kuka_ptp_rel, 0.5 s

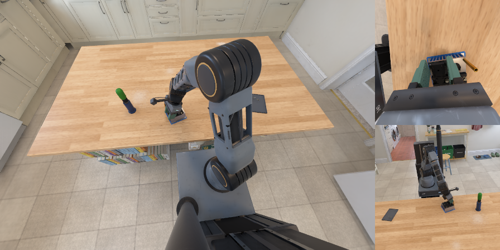R joints -23 23 119 31 41 69, 397 216 61, -12 32 -94, 94 34 0, 39. Torso joints 405. Base. Camera 4 159 653, 47 -5 -88, -11 -99 0

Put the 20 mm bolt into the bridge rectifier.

PTP_REL {A1 0.35, A2 -1.25, A3 0.00, A4 -0.79, A5 1.18, A6 0.69}
